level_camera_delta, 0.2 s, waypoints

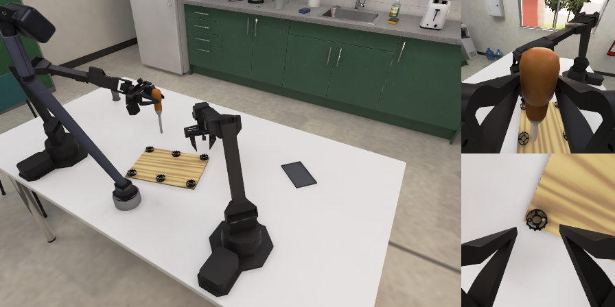R -119 807 1075, -1 100 0, -96 -1 -27, 56. L -281 569 1077, 93 17 -33, -33 -2 -94, 37. Camera 1633, 0 62 79, 100 0 0

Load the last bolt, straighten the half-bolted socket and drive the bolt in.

R502509501500499499500 L500500500500500500495
